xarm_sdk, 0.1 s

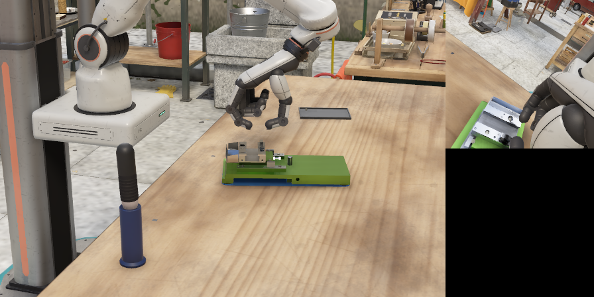R 550 -188 860, 4 -18 -98, -98 -22 0, 14, tips 24 42 154, 25 92 157, 9 62 105, -14 57 93, -30 55 84. Base. Camera 955 -1794 1415, -28 90 -34, 96 29 0
arm.set_servo_cartesian([549.5, -188.2, 860.4, -179.9, -10.7, -77.4])
arm.set_gripper_position(86)
arm.move_thumb(24.5, 41.7, 154.4)
arm.move_index(24.6, 91.9, 156.5)
arm.move_middle(8.5, 61.7, 104.8)
arm.move_ring(-13.8, 56.8, 93.3)
arm.move_little(-30.5, 55.3, 84.2)
base.move(0.0, 0.0, 0.0)

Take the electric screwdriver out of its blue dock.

arm.set_servo_cartesian([538.9, -171.5, 871.7, -180.2, -10.7, -77.5])
arm.set_gripper_position(83)
arm.move_thumb(24.5, 41.8, 154.4)
arm.move_index(24.4, 90.8, 156.3)
arm.move_middle(8.4, 62.0, 105.2)
arm.move_ring(-13.8, 56.4, 93.1)
arm.move_little(-30.3, 55.4, 84.0)
base.move(0.0, -0.1, 0.0)
